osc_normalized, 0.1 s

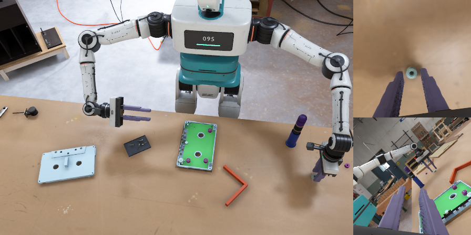R 408 -232 202, 1 100 0, 64 -1 -77, 28. L 509 508 26, 0 0 -100, -100 2 0, 33. Base. Camera 1151 72 1210, -59 -14 -80, -16 99 -5

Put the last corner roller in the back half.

[0.000, 0.000, 0.000, 0.000, 0.000, 0.000, 0.57, -0.002, 0.001, -0.009, 0.000, 0.000, 0.000, 0.49, 0.000, 0.000, 0.000]
